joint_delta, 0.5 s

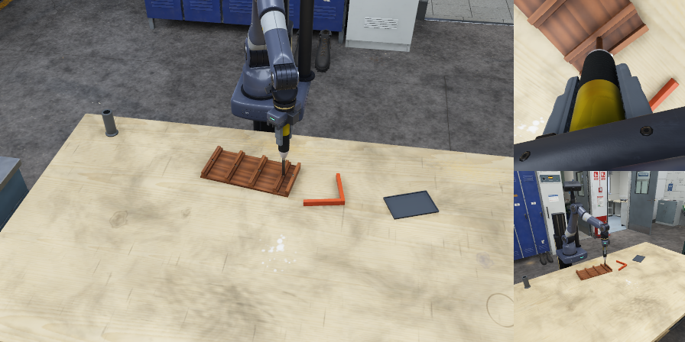R joints -20 33 77 0 70 139, 511 162 181, 0 0 -100, -87 49 0, 35. Torso joints 430. Base. Camera 1847 368 1256, -73 -16 -67, -20 98 -2

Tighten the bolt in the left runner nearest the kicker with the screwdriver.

R500502501500498500465 B500500500
